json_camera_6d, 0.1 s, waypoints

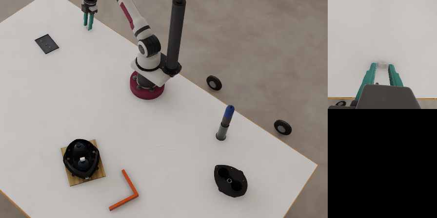R -402 -445 2232, -20 67 71, -73 -59 34, 27. Camera 1655, 6 -56 -83
{"arm": {"position": [-0.402, -0.445, 2.232], "rotation": [-0.648, 0.456, -0.611, -0.735, -0.586, 0.342], "gripper": 0.027}}

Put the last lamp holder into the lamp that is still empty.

{"arm": {"position": [-0.406, -0.433, 2.241], "rotation": [-0.669, 0.462, -0.582, -0.719, -0.601, 0.349], "gripper": 0.026}}
